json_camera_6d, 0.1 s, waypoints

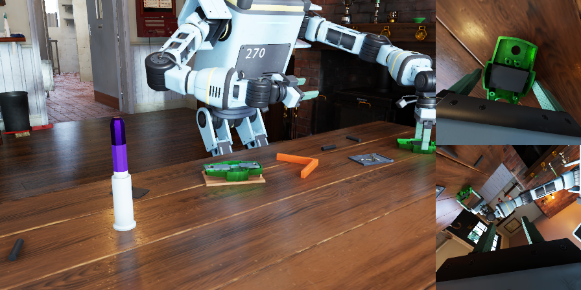R 286 -183 1289, 82 -16 55, -50 -68 54, 56. L 700 -11 1397, 0 96 27, 27 -26 93, 110. Base. Camera 405, 0 -96 -28
{"right": {"position": [0.286, -0.183, 1.289], "rotation": [-0.288, 0.718, 0.634, -0.498, -0.678, 0.541], "gripper": 0.056}, "left": {"position": [0.700, -0.011, 1.397], "rotation": [-0.962, -0.075, 0.262, 0.273, -0.259, 0.927], "gripper": 0.110}, "base": [0.000, 0.000, 0.000]}

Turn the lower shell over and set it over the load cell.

{"right": {"position": [0.287, -0.183, 1.289], "rotation": [-0.293, 0.718, 0.631, -0.496, -0.678, 0.542], "gripper": 0.056}, "left": {"position": [0.700, -0.008, 1.397], "rotation": [-0.962, -0.076, 0.263, 0.274, -0.259, 0.926], "gripper": 0.110}, "base": [0.000, 0.000, 0.000]}
